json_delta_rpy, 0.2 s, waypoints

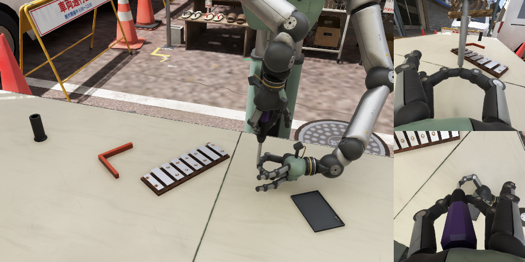R 586 23 221, -10 -8 -99, -77 64 2, 21, tips 0 -21 144, 23 87 142, 0 17 145, -23 78 145. L 588 20 76, 29 -96 0, -96 -29 0, 0, tips 0 8 129, 23 -78 145, 0 -5 130, -23 -77 145. Base. Camera 1503 81 808, -80 -23 -56, -28 96 1

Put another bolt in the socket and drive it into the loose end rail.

{"right": {"position": {"x": -0.4, "y": -0.3, "z": -1.9}, "grip": 0.04, "thumb": {"thumb_x": 0.0, "thumb_y": 23.8, "thumb_z": -10.9}, "index": {"index_x": 0.0, "index_y": 1.9, "index_z": -1.6}, "middle": {"middle_x": 0.0, "middle_y": -34.0, "middle_z": -19.0}}, "left": {"position": {"x": -0.1, "y": -0.1, "z": 0.1}, "thumb": {"thumb_x": 0.0, "thumb_y": -2.7, "thumb_z": -1.2}, "index": {"index_x": 0.0, "index_y": -0.6, "index_z": -0.4}, "middle": {"middle_x": 0.0, "middle_y": 6.9, "middle_z": -5.0}, "ring": {"ring_x": 0.0, "ring_y": -0.1, "ring_z": -0.1}}, "base": {"forward": -0.1, "left": -0.1, "turn_left": 0.0}}
